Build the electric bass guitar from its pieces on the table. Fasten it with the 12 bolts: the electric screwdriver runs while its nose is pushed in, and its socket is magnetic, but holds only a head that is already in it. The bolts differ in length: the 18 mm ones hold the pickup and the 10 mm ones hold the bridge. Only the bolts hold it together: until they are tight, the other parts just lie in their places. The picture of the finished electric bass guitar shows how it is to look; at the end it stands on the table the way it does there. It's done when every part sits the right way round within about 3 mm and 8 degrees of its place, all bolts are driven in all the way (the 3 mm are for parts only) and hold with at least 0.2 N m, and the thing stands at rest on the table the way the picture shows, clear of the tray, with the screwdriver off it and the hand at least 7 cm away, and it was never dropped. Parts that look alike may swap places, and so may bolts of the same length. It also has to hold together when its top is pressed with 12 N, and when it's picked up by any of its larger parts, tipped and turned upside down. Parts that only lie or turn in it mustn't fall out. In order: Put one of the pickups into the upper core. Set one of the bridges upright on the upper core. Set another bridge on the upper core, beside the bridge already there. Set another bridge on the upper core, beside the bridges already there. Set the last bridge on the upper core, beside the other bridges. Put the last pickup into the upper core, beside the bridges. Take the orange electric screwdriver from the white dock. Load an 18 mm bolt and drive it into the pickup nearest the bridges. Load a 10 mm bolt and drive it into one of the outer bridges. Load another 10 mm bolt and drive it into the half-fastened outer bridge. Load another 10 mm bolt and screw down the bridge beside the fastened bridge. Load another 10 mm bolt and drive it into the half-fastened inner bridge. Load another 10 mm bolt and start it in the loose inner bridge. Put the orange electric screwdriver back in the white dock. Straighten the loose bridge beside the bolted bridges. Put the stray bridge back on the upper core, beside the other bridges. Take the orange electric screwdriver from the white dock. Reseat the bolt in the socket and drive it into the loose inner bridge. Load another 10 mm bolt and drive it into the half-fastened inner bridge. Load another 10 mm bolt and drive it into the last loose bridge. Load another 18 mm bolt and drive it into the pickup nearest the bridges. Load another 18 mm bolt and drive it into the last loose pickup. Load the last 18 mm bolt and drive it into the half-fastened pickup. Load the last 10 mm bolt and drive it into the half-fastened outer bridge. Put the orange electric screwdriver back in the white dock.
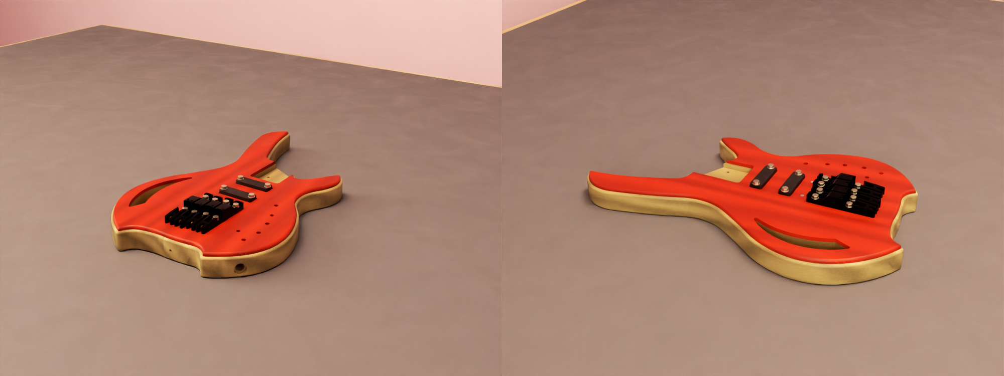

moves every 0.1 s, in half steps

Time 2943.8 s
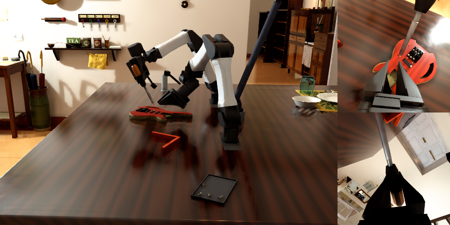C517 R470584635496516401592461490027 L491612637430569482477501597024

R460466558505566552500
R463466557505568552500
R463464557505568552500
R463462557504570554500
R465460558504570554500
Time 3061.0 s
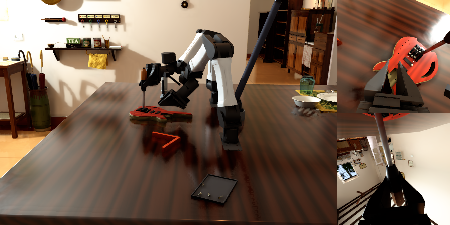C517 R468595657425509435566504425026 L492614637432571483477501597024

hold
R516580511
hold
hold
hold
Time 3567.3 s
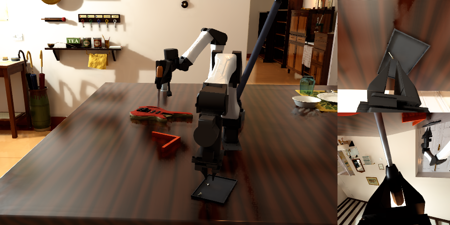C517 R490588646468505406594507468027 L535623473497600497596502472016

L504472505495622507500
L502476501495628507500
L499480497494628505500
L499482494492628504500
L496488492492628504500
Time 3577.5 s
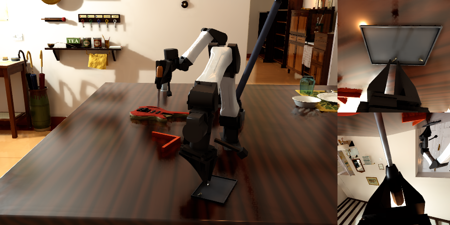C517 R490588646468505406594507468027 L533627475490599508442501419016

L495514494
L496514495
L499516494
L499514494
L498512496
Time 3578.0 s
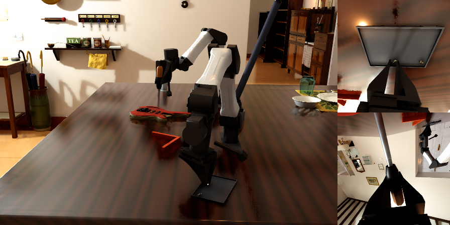C517 R490588646468505406594507468027 L533629475489599508442500419016

hold
L498508499
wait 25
L498506499
L499504497
L499504497499500502500
hold
L499504497499500502496
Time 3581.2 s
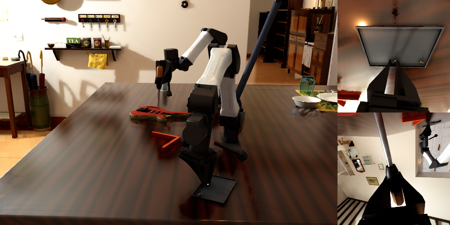C517 R490588646468505406594507468027 L534629475489599507442500419016

hold
L499504497499502502497
hold
L498504496499502502497
hold
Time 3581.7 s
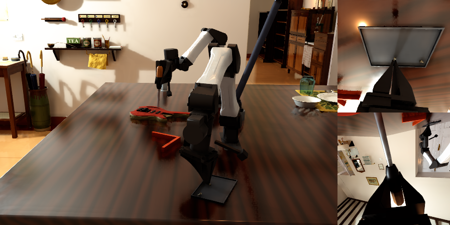C517 R490588646468505406594507468027 L534629475490599507442500418003

L496506495501502503497
hold
hold
L497504498
hold
L496504499499502502506
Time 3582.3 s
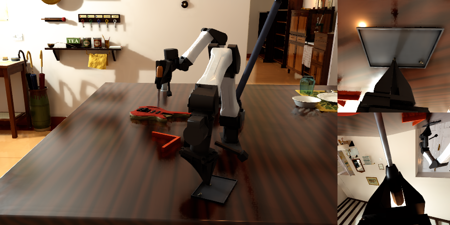C517 R490588646468505406594507468027 L534629475489599507442500418001

hold
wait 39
L498504499
L501500503
L503494507
L500480510
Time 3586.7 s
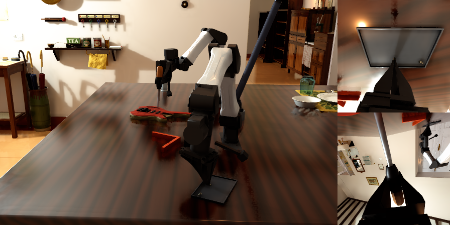C517 R490588646468505406594507468027 L534629475489599506442499418002

L496466509
L489454519498510496500
L486452534495524489500
L477458562490540483500
L467468587482554480500
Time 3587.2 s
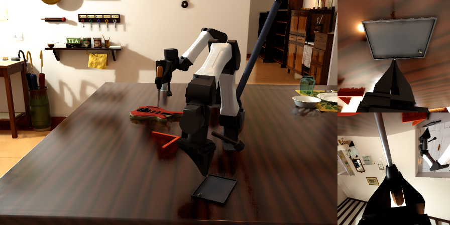C517 R490588646468505406594507468027 L531622479491600504436497423002

L458478607480562479500
L452482618476564481500
L450486621475564483500
L452488625474560485500
L459488625473558486500
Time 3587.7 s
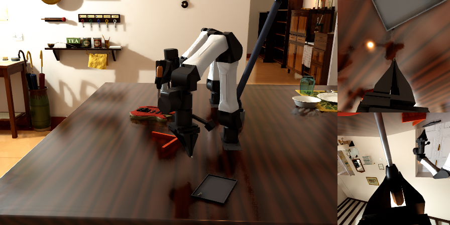C517 R490588646468505406594507468027 L522620502502600497413500451002

L462486625471556489500
L468484626471552492500
L469484629470550494500
L473484630471550497500
L480486630471550497500
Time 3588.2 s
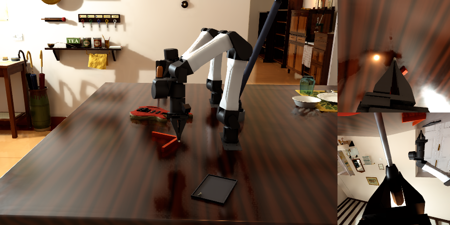C517 R490588646468505406594507468027 L513618532502598480400501495002

L484486628471550499500
L486486629472550502500
L484486628471550504500
L482484628471550507500
R500486500 L483482630472550509500
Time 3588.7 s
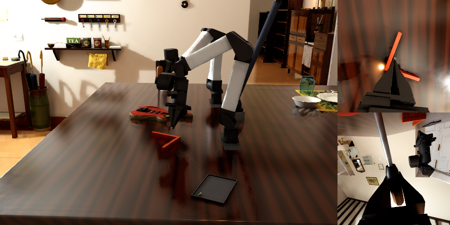C517 R490588646468505406594507468027 L508616560490594468406502535002

R501486498 L484480632474552513500
R504482498 L482478638476554517500
R504476498 L480480644478556521500
R510464492496492502500 L482480648480560522500
R521454483496484495500 L484480650480562525500
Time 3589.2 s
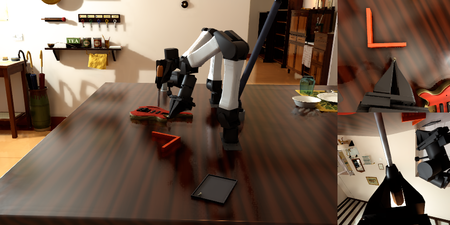C517 R490587646468505405595507468027 L506614589469588464427503569002

R531440473495474487500 L488478655482564526500
R541430462494464481500 L490478658485566529500
R546428451497456473500 L492476662488566528500
R550428442497450469500 L495476662489568529500
R543440438500450466500 L499478653492564526500
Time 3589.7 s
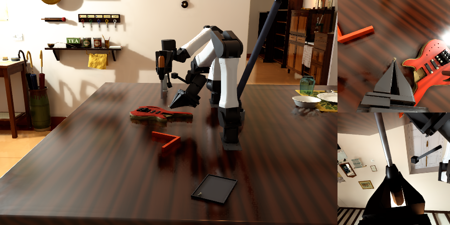C517 R494574639485503401599500485027 L506612618445580475461502592002

R534460441501454467500 L499484638493558524500
R523484453502464472500 L494494600495542518500
R512504469501478484500 L485506557
R506514485 L480512525497512508500
R501516496 L480512508
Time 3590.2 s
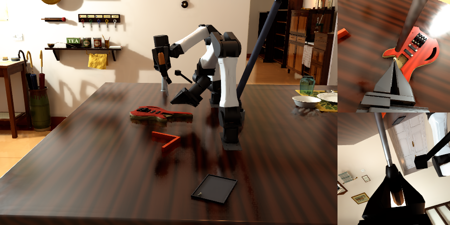C517 R497571630505505400599486504027 L506612635434574487484503599002

R499512502 L485508504
R501510503
R502504501
R502498501
hold
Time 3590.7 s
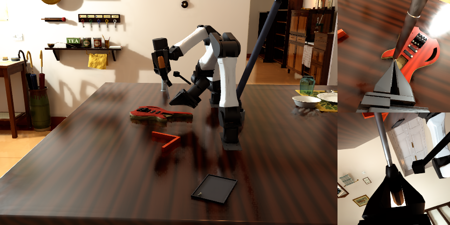C517 R497575631506506400599483505027 L505613635433574488485502599002

R500492500 L494500501498502503500
hold
hold
hold
L497498501
hold
hold
hold
hold
hold
hold
hold
hold
hold
hold
hold
hold
hold
R501490498
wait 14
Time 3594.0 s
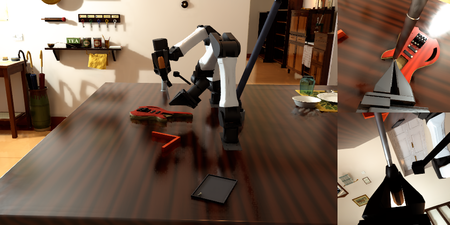C517 R497575631506506400599484505027 L504613635433573488485503599002

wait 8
L497498501499500502490
R498490499
R498492499
R498496499
R498498499
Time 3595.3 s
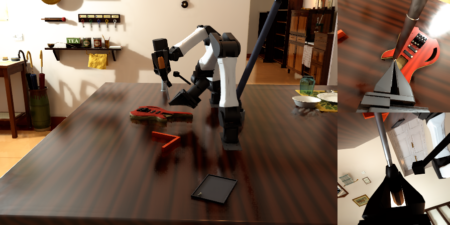C517 R497575631506506400599484505027 L504613635433573488485503599001

R498500499
R499500502
R499500502
R502500501
R503500499
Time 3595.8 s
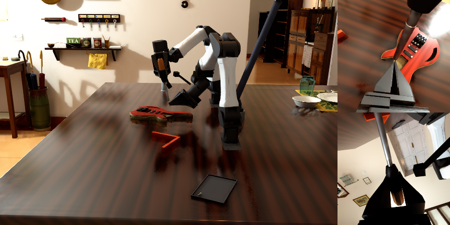C517 R496577631506506400599483505027 L504613635433573488485503599001

R501502498 L497496501
R501502498 L496494502499500504500
R498502499497496505500 L496490502
R500504500498496499500 L494486501501500506500
R500506500499496494500 L493484500502500508500
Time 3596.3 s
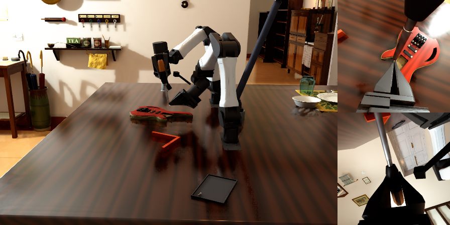C517 R496579632506505400599484505027 L504613635433574488485502599001

R500510500503496485500 L492480502
R497514501505496475500 L489478502502498511500
R491518499507494466500 L489476502501498513500
R487520498508494457500
R482524497508494450500 L487478501
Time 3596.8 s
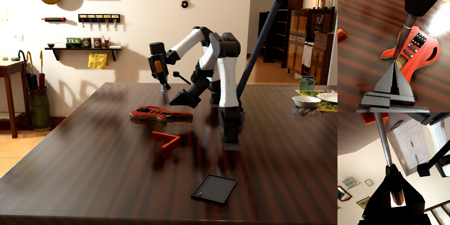C517 R494580631508505400597475507027 L505613635434574489486502599001

R481524496509494448500
R481526496508494450500
R481524496507492454500
R487522498506492463500
R491520499505494472500
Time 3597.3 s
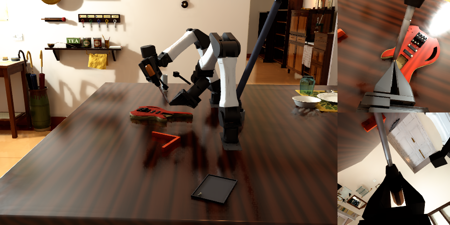C517 R488583630511506401588452506027 L505613635434574489485502599001

hold
hold
R509508501 L487476501
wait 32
R512506501501494496500
R513506499 L484474501501498516500
R517506500 L482468502500498517500
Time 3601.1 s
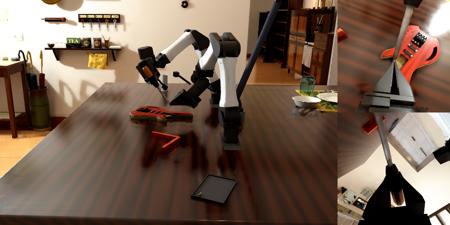C517 R486584630511506401585447506027 L505613635434574489485502599001

R521510498502492494500 L479462502502496521500
R526514498 L476456503503496524500
R527516499502490490500 L474452502503496527500
R528518502 L473450503
hold
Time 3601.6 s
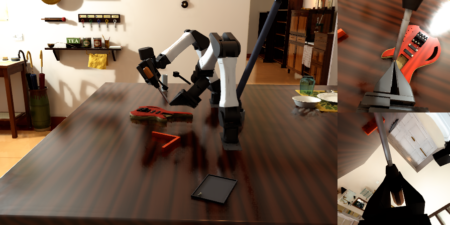C517 R487585629511506401585448507027 L505613635434574488485503599001

R519512504502492490500 L476456503503496524500
R512502504503494492500 L481470504502498518500
R509496504502494494500 L484480501500498514500
R506492502499496497500 L487486501499498512500
R503502499500500500500 L500500500500500500500
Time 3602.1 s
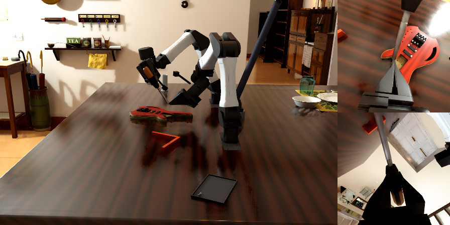C517 R487585629511506401586449506027 L504613635434574489485502599000

hold
hold
R503500499
hold
hold
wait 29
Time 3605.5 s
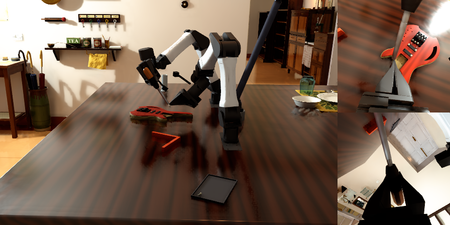C517 R486585629510507401586449505027 L505613635435575489486502599000

L497494498501500503524
hold
hold
hold
hold
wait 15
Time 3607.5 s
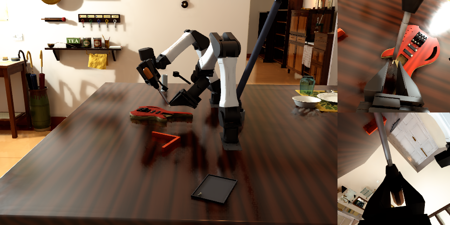C517 R486585629510507401586449505027 L505613635435575489486502599024

hold
hold
hold
hold
hold
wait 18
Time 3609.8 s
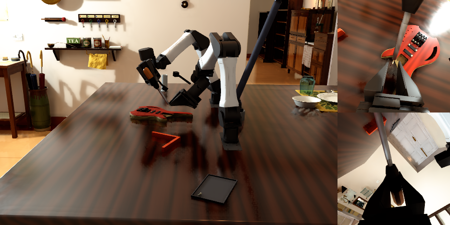C517 R486585629510507401586449505027 L505613635435575489486502599024

hold
hold
hold
hold
hold
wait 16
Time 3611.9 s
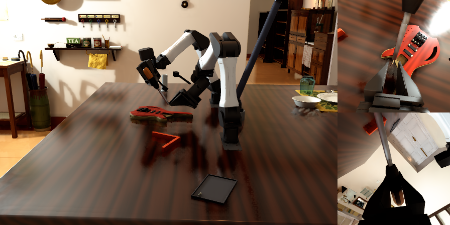C517 R487585629510507401586449505027 L505613635435575489486502599024

hold
hold
hold
hold
hold
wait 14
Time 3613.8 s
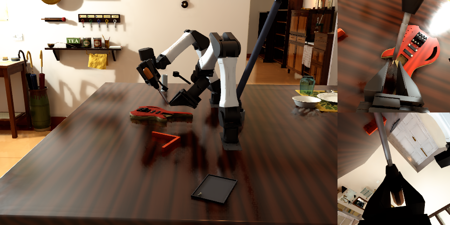C517 R487586629510507401586449505027 L505613635435575489486502599024

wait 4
R501492498
R498490496
hold
hold
R498494499
R498496499
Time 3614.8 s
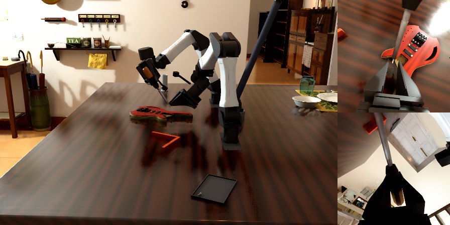C517 R486585629510507401586449505027 L505613635435575489486502599024

R491498499499500504500
R484500501500504510500
R479492505502512521500
R478484511503520534500
R481472516503530548500
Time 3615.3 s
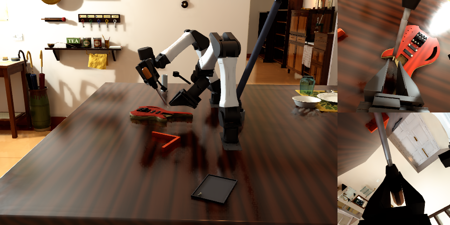C517 R484585630506508401588453502027 L505613635435575489486502599024

R486464520505536559500
R490460522505540567500
R487454523503542573500
R490456522501542572500
R491458520501542569500
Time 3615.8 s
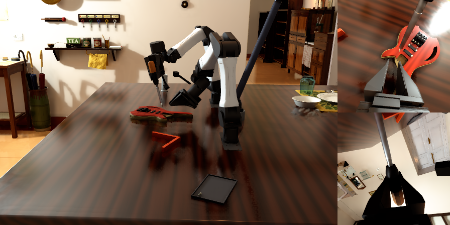C517 R486581633486511402596479484027 L505613635435575489486502599024

R496466517501534559500
R501476513500526546500
R496486512
R494496513
R488496511
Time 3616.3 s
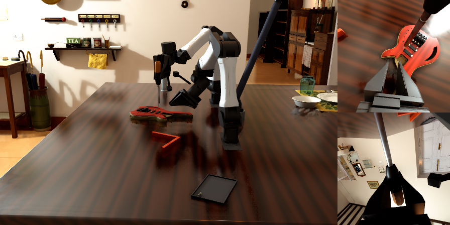C517 R489581636469509406595502469027 L505613635435575489486502599024

R487492508
R487484505
R489484502
R491482499
hold
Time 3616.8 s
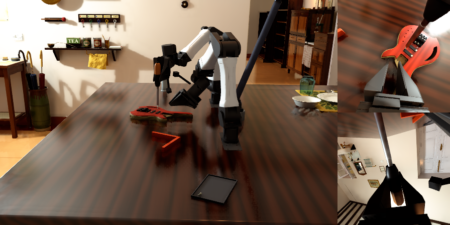C517 R488584638467509406594503467027 L505613635435575489486502599024

hold
hold
hold
hold
hold
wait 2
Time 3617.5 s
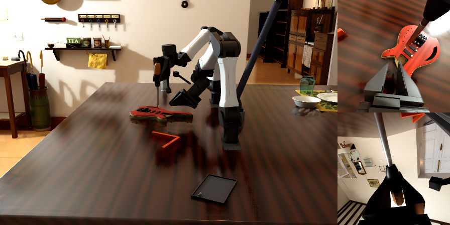C517 R488584638467508406594504467027 L505613635435575489486502599024

hold
hold
hold
hold
hold
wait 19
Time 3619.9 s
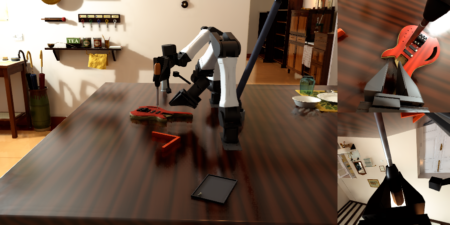C517 R488584638467508406594504467027 L505613635435575489486502599024

hold
hold
hold
hold
hold
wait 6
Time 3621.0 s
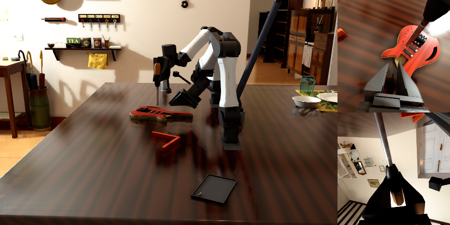C517 R488584638467508406594504467027 L505613635435575489486502599024

hold
hold
hold
hold
hold
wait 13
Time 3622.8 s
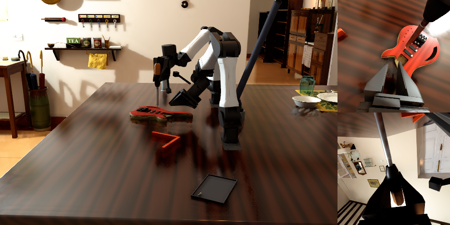C517 R488584638467508406594504467027 L505613635435575489486502599024

hold
hold
hold
hold
hold
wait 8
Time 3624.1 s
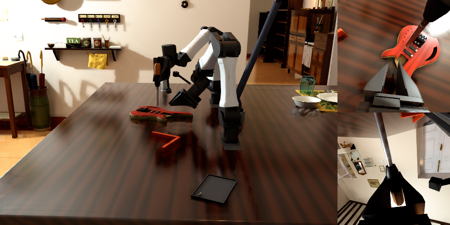C517 R488584638467508406594504467027 L505613635435575489486502599024

hold
hold
hold
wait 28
R492482497
R492488497
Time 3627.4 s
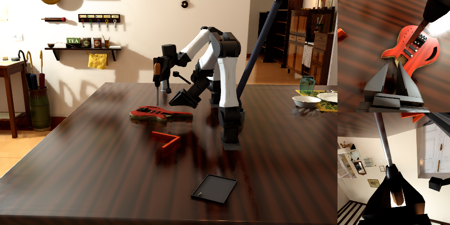C517 R487584638467508406594504467027 L505613635435575489486502599024

R491492496
R492496497
R491494499
R491492499
R493488500
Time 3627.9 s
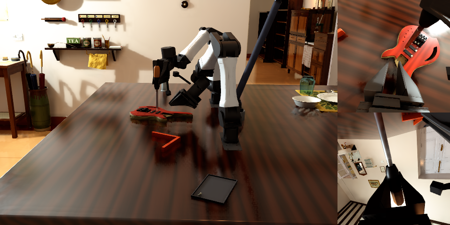C517 R487587638466509406594503467027 L505613635435575489486502599024

R493484500
hold
hold
hold
hold
hold
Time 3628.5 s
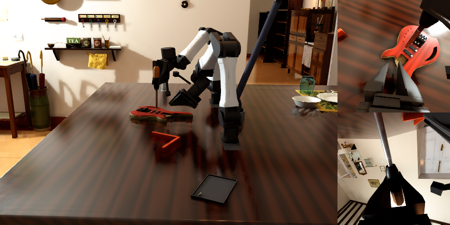C517 R486588639466508406594504467027 L505613635435575489486502599024

hold
hold
hold
hold
hold
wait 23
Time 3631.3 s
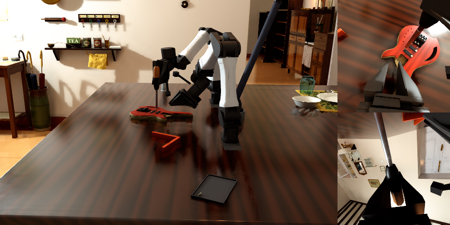C517 R486588639466508406594504467027 L505613635435575489486502599024

hold
hold
hold
hold
hold
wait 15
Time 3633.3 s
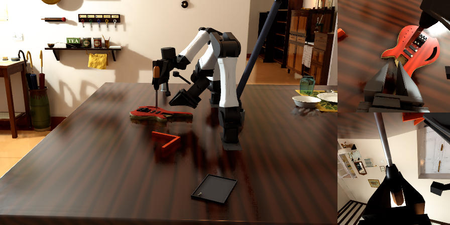C517 R486588639466508406594504467027 L505613635435575489486502599024

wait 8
L499500494502498497500
L502506480507494483500
L505514457518488464500
L506522436532478440500
L499534424544470423500
L480544430553464417500
